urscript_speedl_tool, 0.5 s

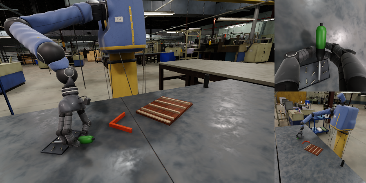R -252 329 429, 14 92 -35, -36 -29 -89, 22, tips 0 -22 176, 15 21 178, -15 22 177. Base. Camera 374, -2 31 95, 100 6 0

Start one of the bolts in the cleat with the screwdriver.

speedl(in_tool([0.020, 0.009, -0.030, 0.00, 0.00, 0.00]), a=5)
rq_move(244)
set_thumb([0.000, 0.000, 0.000])
set_index([0.000, 0.000, 0.000])
set_middle([0.000, 0.000, 0.000])
set_base([0.000, 0.000, 0.000])
